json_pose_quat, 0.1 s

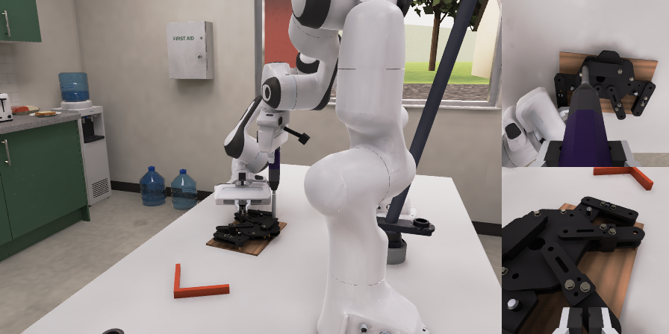R 475 -92 49, -30 84 -45, 94 34 0, 5. L 354 -61 250, 2 -1 -100, 0 100 -1, 34. Camera 18 1080 545, 33 -91 -26, -94 -34 -1
{"right": {"position": [0.475, -0.092, 0.049], "rotation": [0.429, -0.488, -0.698, -0.301], "gripper": 0.005}, "left": {"position": [0.354, -0.061, 0.250], "rotation": [0.011, 0.001, 1.000, -0.003], "gripper": 0.034}}

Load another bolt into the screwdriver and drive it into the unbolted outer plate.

{"right": {"position": [0.474, -0.092, 0.046], "rotation": [0.429, -0.489, -0.698, -0.300], "gripper": 0.007}, "left": {"position": [0.354, -0.061, 0.267], "rotation": [0.010, 0.001, 1.000, -0.001], "gripper": 0.024}}
